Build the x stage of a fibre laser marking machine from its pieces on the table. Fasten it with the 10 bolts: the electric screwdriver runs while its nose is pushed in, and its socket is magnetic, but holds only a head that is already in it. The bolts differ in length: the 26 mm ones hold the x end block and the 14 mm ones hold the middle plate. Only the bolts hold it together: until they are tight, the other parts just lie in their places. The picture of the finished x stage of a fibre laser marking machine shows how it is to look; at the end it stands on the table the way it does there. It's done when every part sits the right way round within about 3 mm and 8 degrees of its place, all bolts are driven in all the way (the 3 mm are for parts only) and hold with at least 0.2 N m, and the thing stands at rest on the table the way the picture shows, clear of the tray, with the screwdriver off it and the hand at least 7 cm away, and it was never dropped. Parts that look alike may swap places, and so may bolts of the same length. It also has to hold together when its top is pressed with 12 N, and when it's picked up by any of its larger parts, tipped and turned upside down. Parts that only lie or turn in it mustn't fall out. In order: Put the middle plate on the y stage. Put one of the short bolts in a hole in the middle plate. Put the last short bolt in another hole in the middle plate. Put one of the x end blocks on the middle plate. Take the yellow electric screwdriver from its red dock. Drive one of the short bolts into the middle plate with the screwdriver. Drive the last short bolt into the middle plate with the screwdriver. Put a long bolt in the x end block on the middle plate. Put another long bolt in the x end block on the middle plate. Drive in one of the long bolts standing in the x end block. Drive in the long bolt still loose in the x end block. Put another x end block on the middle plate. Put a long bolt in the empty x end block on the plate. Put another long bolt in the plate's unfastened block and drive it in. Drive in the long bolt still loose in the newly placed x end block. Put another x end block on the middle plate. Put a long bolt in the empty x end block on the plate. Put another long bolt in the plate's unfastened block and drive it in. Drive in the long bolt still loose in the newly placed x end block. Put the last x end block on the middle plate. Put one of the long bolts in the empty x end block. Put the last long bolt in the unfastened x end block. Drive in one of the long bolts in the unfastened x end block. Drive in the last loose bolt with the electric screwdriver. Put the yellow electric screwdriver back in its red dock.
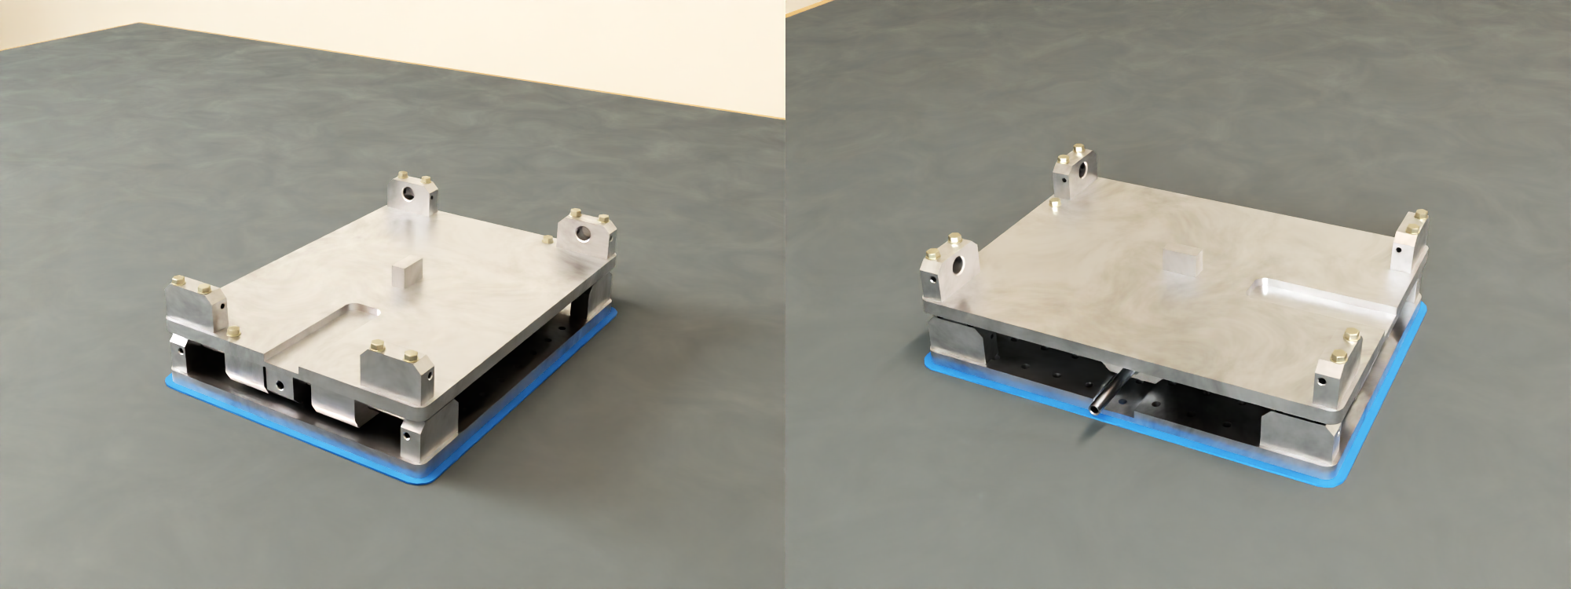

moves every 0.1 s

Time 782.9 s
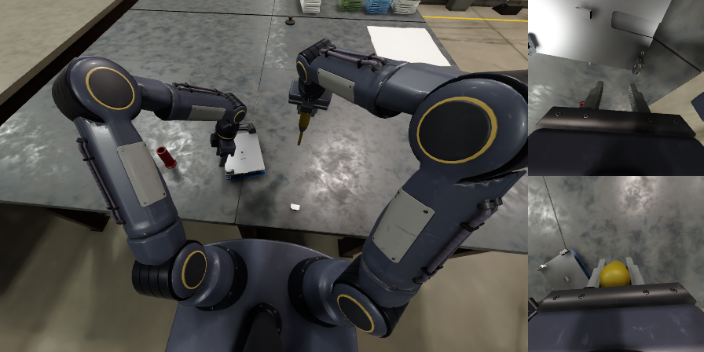C559 R536612376512591539596500471034e552535284 L459652357469595490530499405045e435549314

R455500528500485500500 L489499482502482495500e483494487
R454500529500485500500 L490499482502482495500
R453500529501485500500 L490499482503482495500
R455500528501485501500 L490499482503482495500
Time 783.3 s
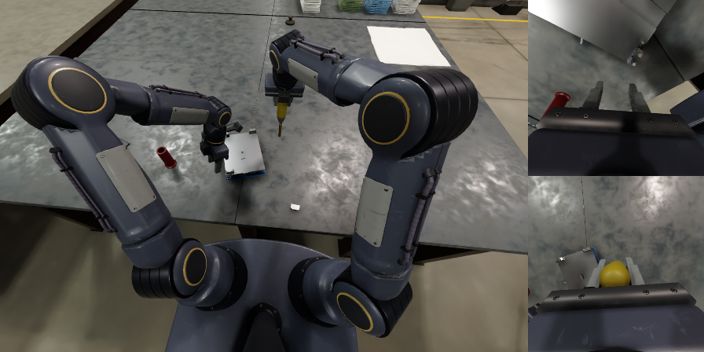C559 R515613391503592540600499495034e544543296 L454652349481597486556499417045e428546308

R454500528501485501500 L489499481504482495500
R455503528500485500500 L489499481504482496500
R458506525500485500500 L489499481504482496500
R468509519501485501500 L490499481504482496500
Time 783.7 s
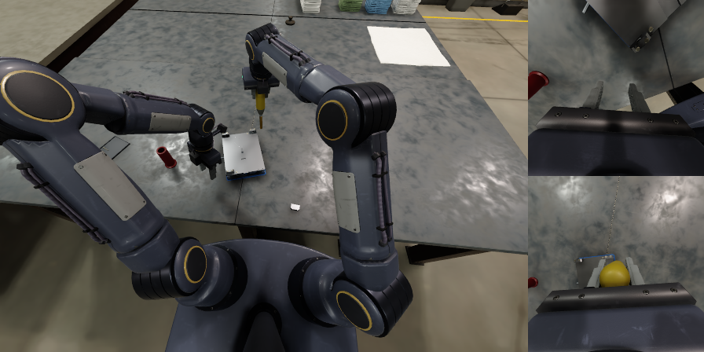C559 R495615403493592539599500517034e535556309 L449652341491599488576499436045e424542298

R478509512501485501500 L490499481504482497500
R490508505501486500500 L491498480505482497500
R497506501501488500500 L491498480505482497500
R500503499501493500500 L490498480505482498500
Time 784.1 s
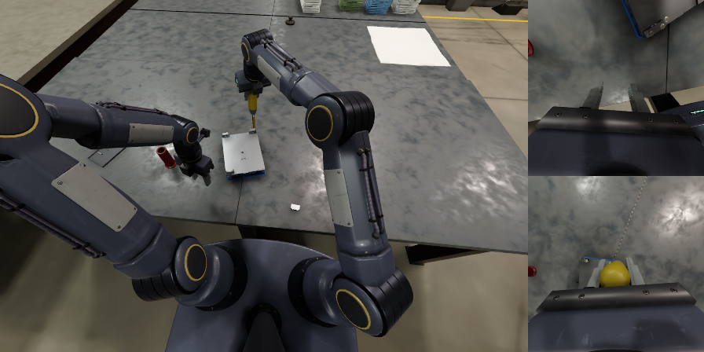C559 R489619407485591538593500537034e534562314 L445652334498600493591499458045e422538287

R501501499 L490499482505484499500
L490499484504488499500
L492499487503491499500
L496499492
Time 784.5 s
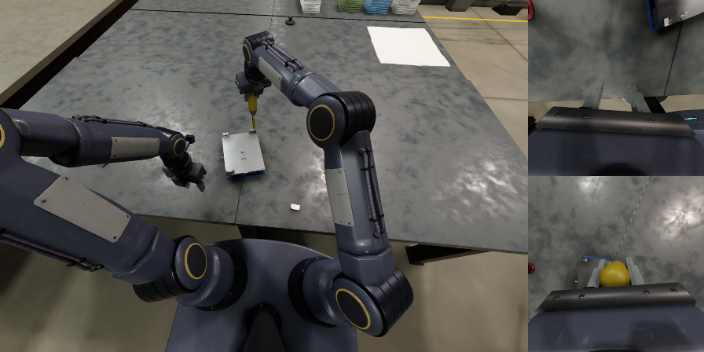C559 R489620407484591538592500539034e535562315 L440651327500600499597499476045e422535278

hold
hold
hold
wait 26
R502500499
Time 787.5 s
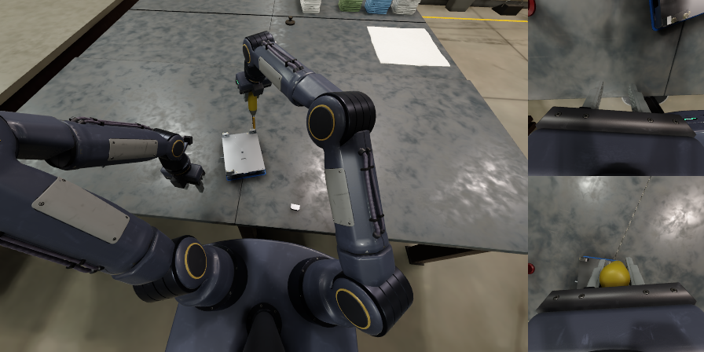C559 R489620407485591538592500538034e535562315 L440651327501600499597499477045e422535277

R502504500
R501507500
R501509499
R501509498
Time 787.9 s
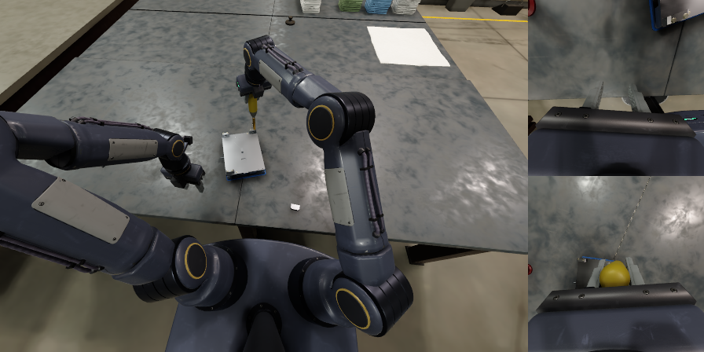C559 R489623407484591538592500538034e535563315 L440651327501600499597499477045e422535278

R501509499
R501508499499500500500
hold
hold
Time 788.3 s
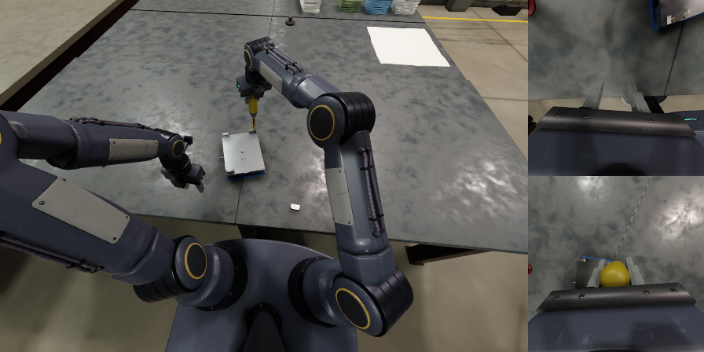C559 R489623408484591538592500539034e535563316 L440651327501600499597499477045e422535278

hold
hold
hold
hold
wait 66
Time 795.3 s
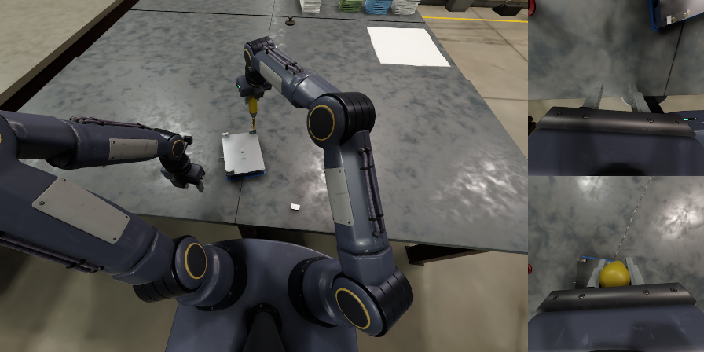C559 R489623408484591538592500539034e535563316 L440651327501600499597499477045e422535278

hold
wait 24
R501499498 L509500499
R503489498499501500500 L519500497
R512481493499505500500 L530501495
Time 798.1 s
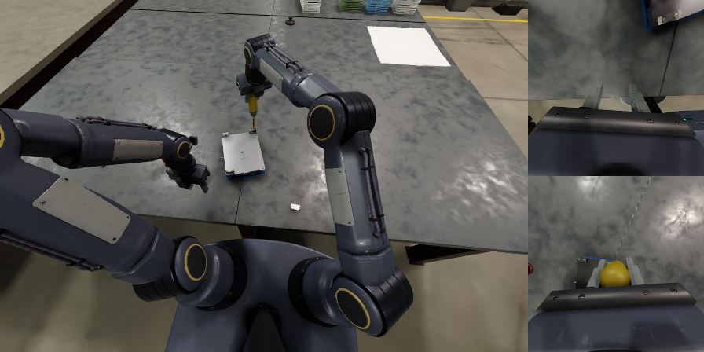C559 R490621407484591538593501538034e535563315 L445652326500600499597499477045e422535278

R525475487500510500500 L539501494
R536478481500513500500 L549502492
R545486479500514500500 L555504492
R550492476500513500500 L557505493
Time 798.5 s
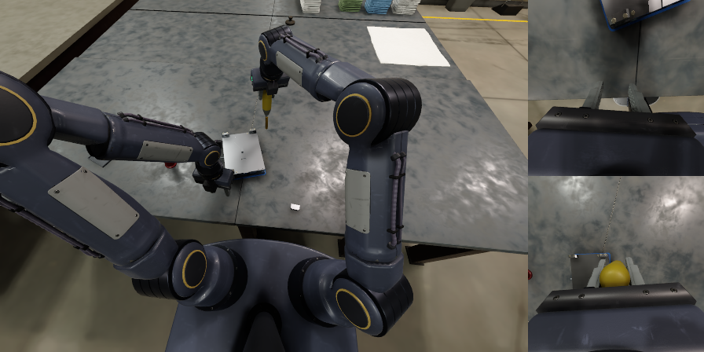C559 R506614400492591540598500520034e542551306 L466653323500600499597500477045e427536287

R549494474500513500500 L556505493
R548495473500513500500 L556505494
R548496473500514500500 L556506494
R549497473500514500500 L557507494
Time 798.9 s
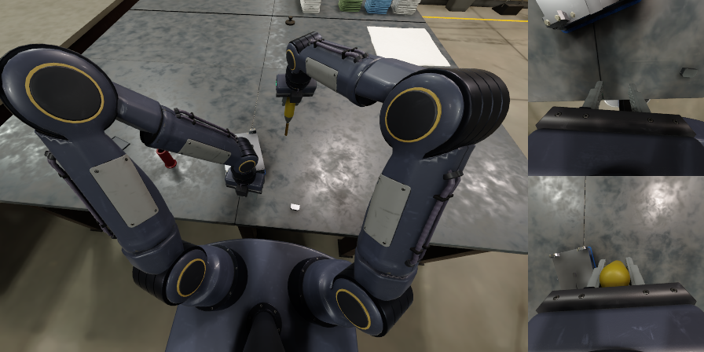C559 R526613389499591542600501500034e552540294 L489656321499600499597500477045e440538300

R548498474500513500500 L556507495e539511526
R549497474499513499500 L555507495
R549497474499514499500 L554508495
R548496475500514500500 L553511495
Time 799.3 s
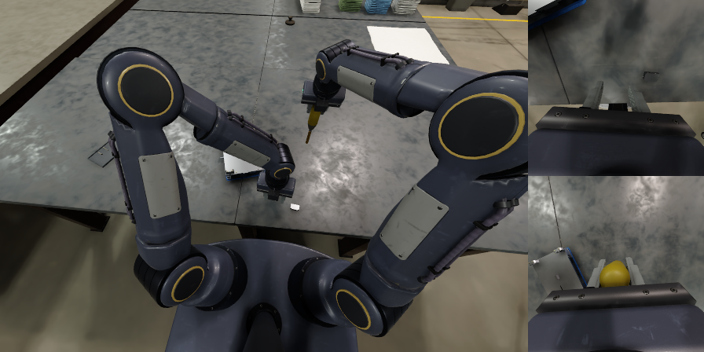C559 R547612378508591540598500480034e560535283 L513659319499600500597500477045e458543309

R549496475500513500500 L551514494
R548496475500513500500 L541515495
R547497475500514500500 L531514496
R541498477500513500500 L517512498
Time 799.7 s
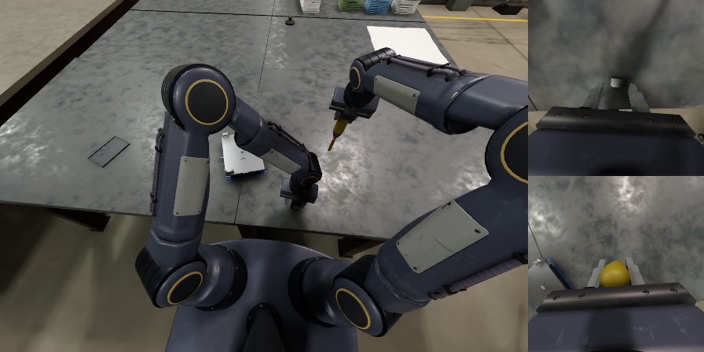C559 R567611368515591539592501461034e567532272 L529666317499600500597501477045e474549313

R536498480500513499500 L506509499
R528497483500511499500 L501506500
R519496488500508500500 L500504499
R510497492500505500500
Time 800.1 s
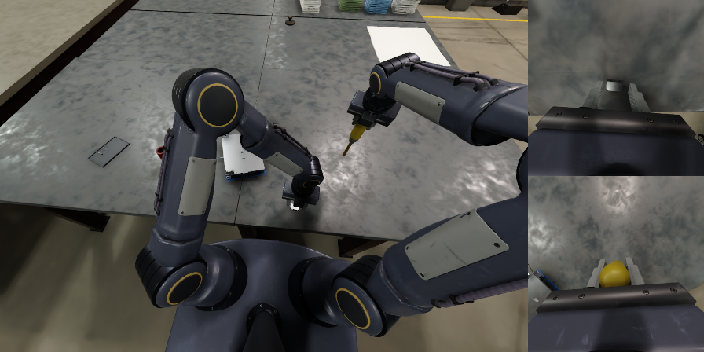C559 R577611362521591536586501449034e570531267 L530668317500600500597500477045e478551313

hold
hold
hold
hold
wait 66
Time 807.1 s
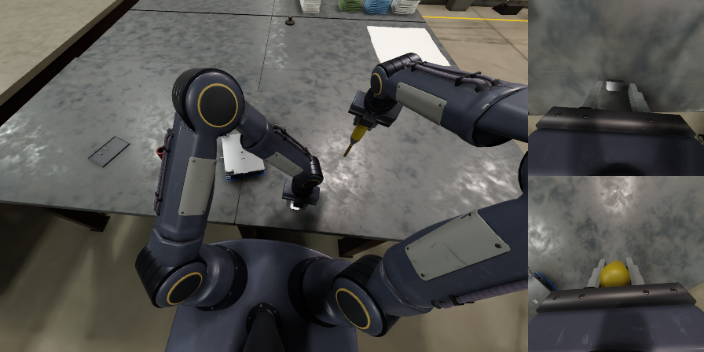C559 R578611361521591536585500448034e570531266 L530668317500600500597500477045e478551313

L499501500
L498505499
L497507499
L498507499
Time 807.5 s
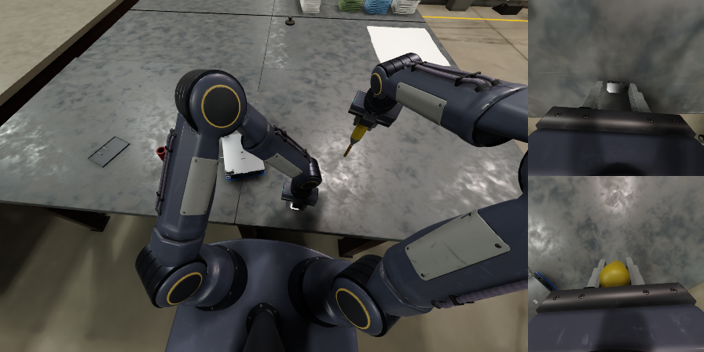C559 R578611361521591536585500448034e570531266 L529670317500600500597500477045e479552314

L499505500
L500503500
hold
L499500500
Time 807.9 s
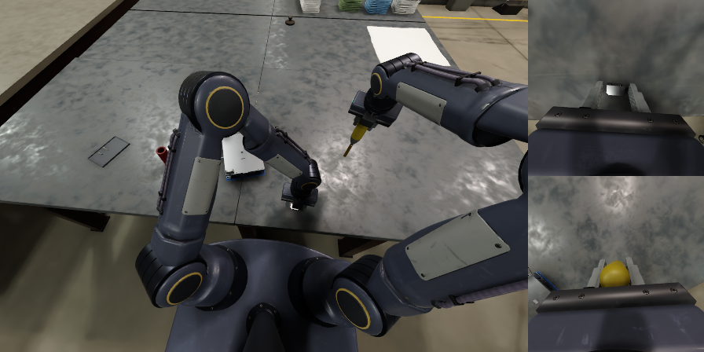C559 R578611361521591536585500448034e570531266 L529672317500600500597500477045e480553314

L499500500500500499474
hold
L499499499
hold
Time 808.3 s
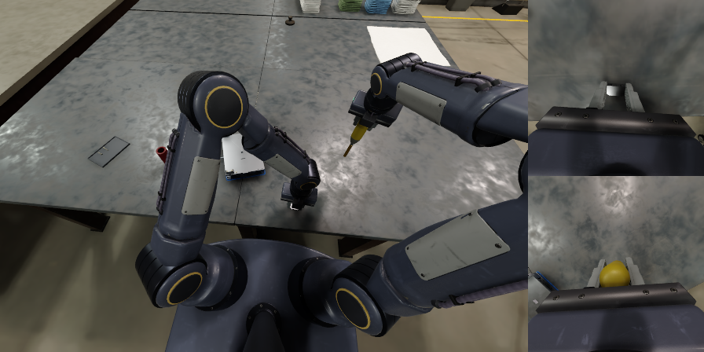C559 R578611361521591536585500448034e570531266 L529672318500600500597499477031e479553314

hold
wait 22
L499498499
hold
L500498499
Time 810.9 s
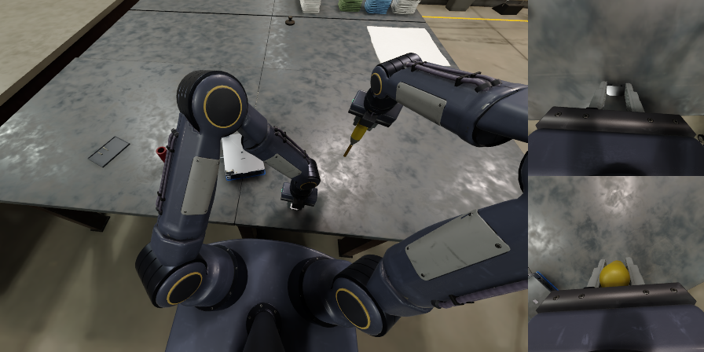C559 R578611361521591536585500448034e570531266 L529672317501600500597499477031e479553314

hold
L499498499
L499498499
L499498499
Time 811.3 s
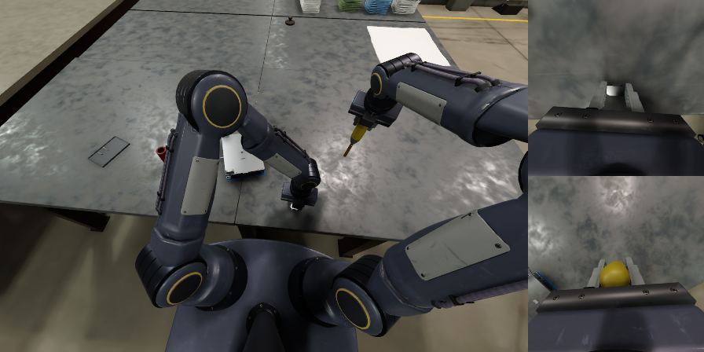C559 R578611361521591536585500448034e570531266 L529671317501600500597499477031e479552314

L499498500
L499498500
L499498500
L500497499
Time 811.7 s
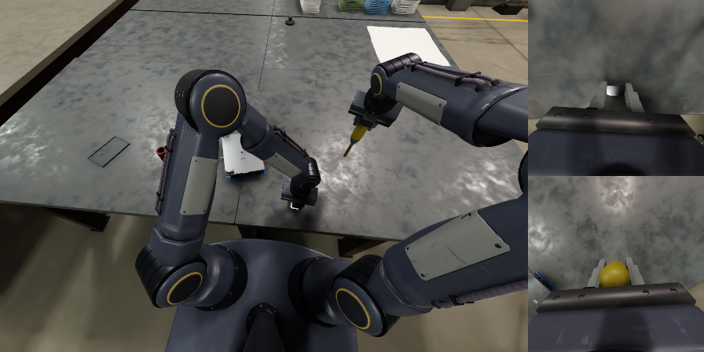C559 R578611361521591536585500448034e570531266 L529671318500600500597499477031e478552314

Le498501502
L499498499
L499498499
hold
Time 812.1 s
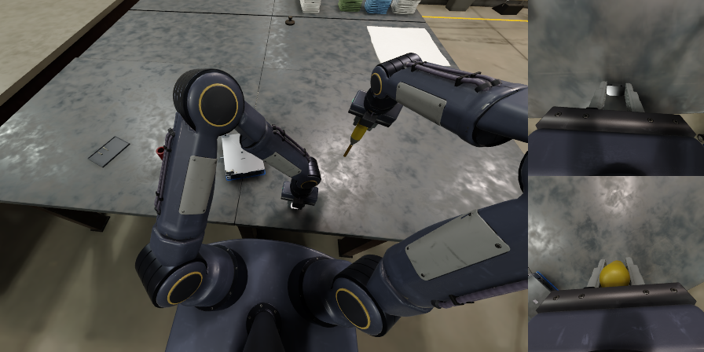C559 R578611361521591536585500448034e570531266 L529670317500600500597499477031e478552314

hold
L499498499500501500500
L499498499500508500500
L499498499500515500500
L499498499500518500500
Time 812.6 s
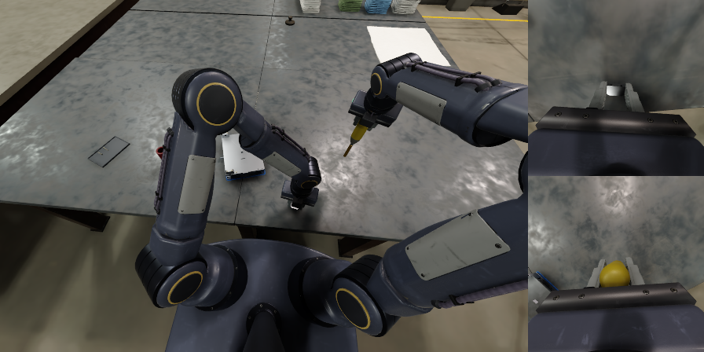C559 R578611361521591536585500448034e570531266 L529669317500600499594499466031e477552315

L500498499501519500500
L500499499501519500500
L499499499500520500500
L499498499500520500500
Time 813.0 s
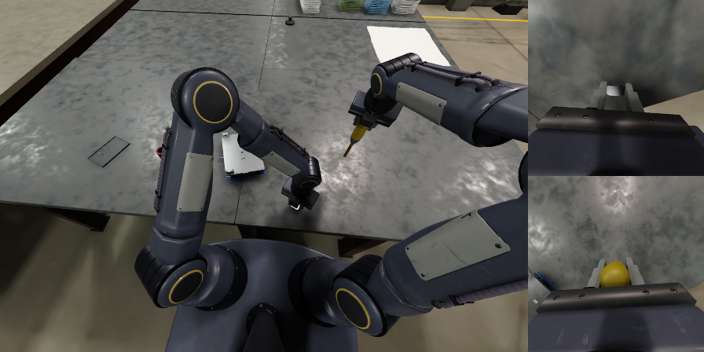C559 R578611361521591536585500448034e570531266 L529669317500600500581500441031e475554317

L499498499500519500500
L499498499500519500500
L499499499500519500500e495507508
L500499499500520501500
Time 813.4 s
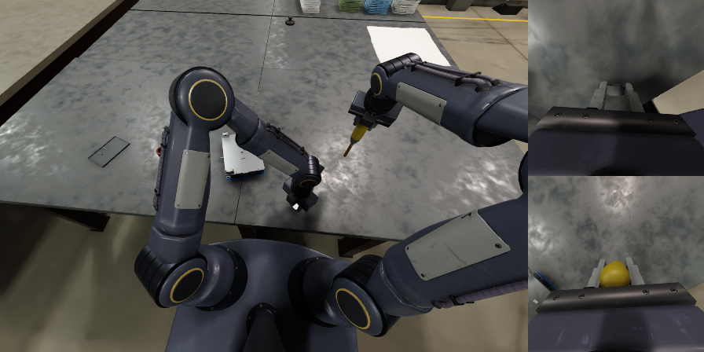C559 R578611361521591536585500448034e570531266 L529668317500600499561499421031e473555320

L500499499500519501500
L499498499500519500500
L499499498500519499500
L499499498500520500500
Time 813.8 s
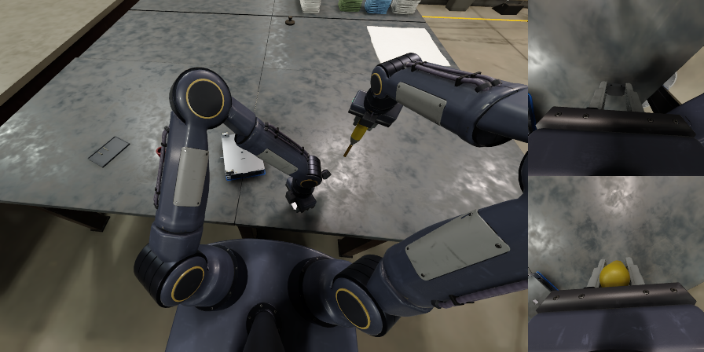C559 R578611361521591536585500448034e570531266 L529668317500600499536499407031e471557322

L500500498500520500500
L500500498500519500500
L499500498501519500500
L499500498501519500500
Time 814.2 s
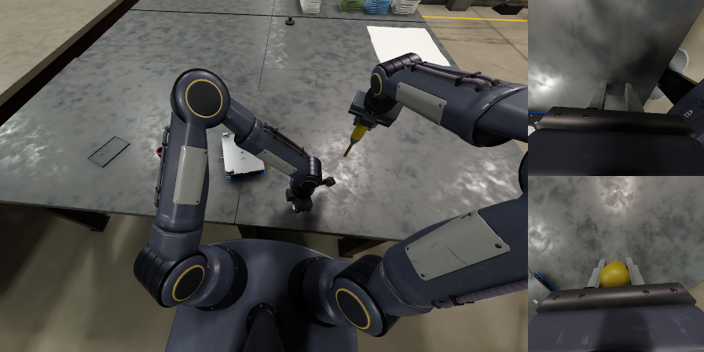C559 R578611361521591536585500448034e570531266 L529668316499600500507500400031e471559323

L499500498500519500500
L499500499500519500500e496508507
L500500499500519500500
L499501499500519500500
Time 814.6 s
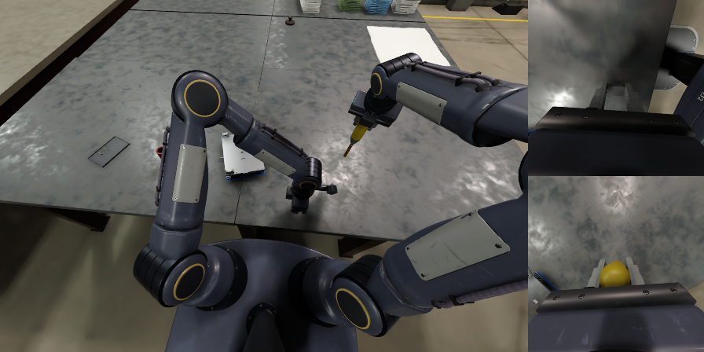C559 R578611361521591536585500448034e570531266 L529669316499600500479499402031e469561326

L499501499500519500500
L499501499501519500500
L500501499501519500500
L499500499500520500500
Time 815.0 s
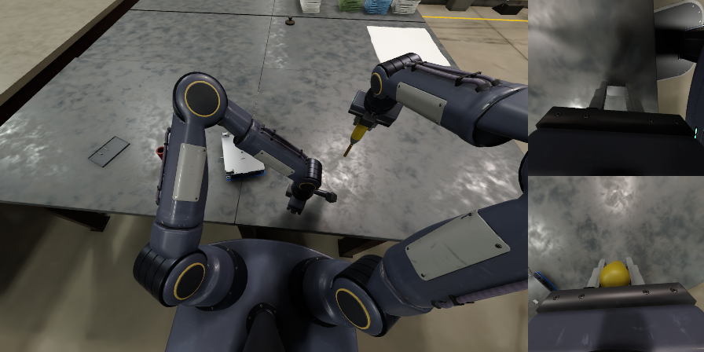C559 R578611361521591536585500448034e570531266 L529669316499600500453500412031e469563327

L499500499500520500500
L499501499500519500500
L499501499500519500500
L499501499500519500500
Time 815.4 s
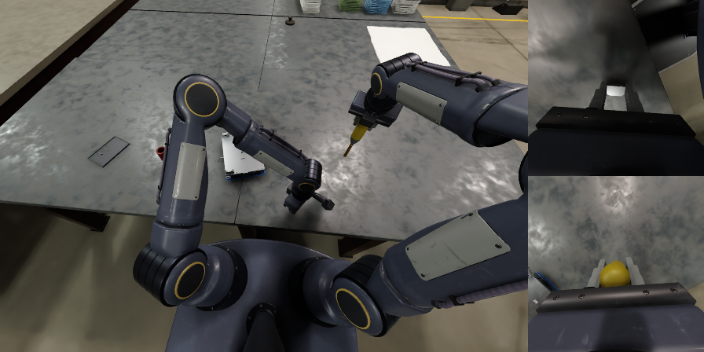C559 R578611361521591536585500448034e570531266 L529670316499600500429499429031e468565329

L499501499501520500500e496507506
L500500499501520500500
L500500499500519499500
L499501500500519500500
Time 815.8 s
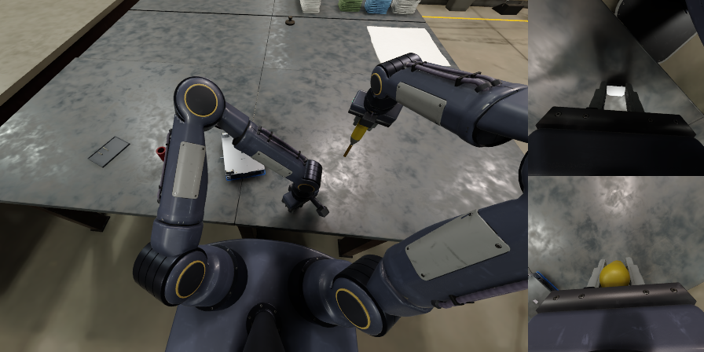C559 R578611361521591536585500448034e570531266 L529670316500600501412500453031e466568331

L499500500500518500500
L500500499500513500500
L499500499500507500500
L499501499
